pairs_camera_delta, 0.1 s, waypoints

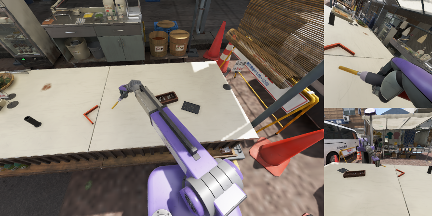R -304 -94 1001, -20 58 79, -74 -62 27, 11, tips 14 34 121, 21 61 122, 4 60 122, -13 57 120, -28 59 108. Base. Head -5 54. Camera 1653, 0 -59 -81

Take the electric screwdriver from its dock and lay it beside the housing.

position x=+44 y=+21 z=+24 rotation rx=-4.1 ry=-0.4 rz=+9.6 grip=-11 thumb thumb_x=+2 thumb_y=+12 thumb_z=-4 index index_x=-1 index_y=-8 index_z=-2 middle middle_x=+0 middle_y=+0 middle_z=+0 ring ring_x=+0 ring_y=+0 ring_z=+0 little little_x=+0 little_y=+0 little_z=+0 | base forward=+0 left=-1 turn_left=+0.0
